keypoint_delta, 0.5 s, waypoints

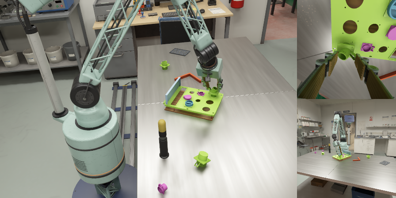R 307 843 1295, 23 87 43, -89 1 45, 56. Base. Camera 1708, -5 57 82, 100 9 0

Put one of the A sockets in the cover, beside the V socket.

R499510497494498506508498499 B500500500
